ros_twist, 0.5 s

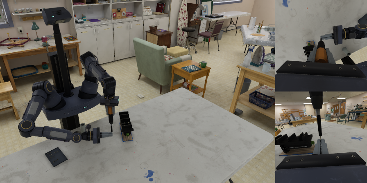R 581 69 126, 43 90 -6, 90 -43 -1, 2. L 586 76 306, -1 1 -100, -65 -76 0, 28. Base. Camera 1550 -423 1081, -70 52 -50, 59 81 1

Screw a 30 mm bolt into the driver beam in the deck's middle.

right_twist: {linear: {x: 0.000, y: 0.000, z: -0.001}, angular: {x: 0.00, y: 0.01, z: 0.00}}
right_gripper: {position: 0.017}
left_twist: {linear: {x: 0.000, y: -0.001, z: 0.001}, angular: {x: 0.00, y: 0.00, z: 0.00}}
left_gripper: {position: 0.000}
cmd_vel: {linear: {x: 0.000, y: 0.000}, angular: {z: 0.000}}
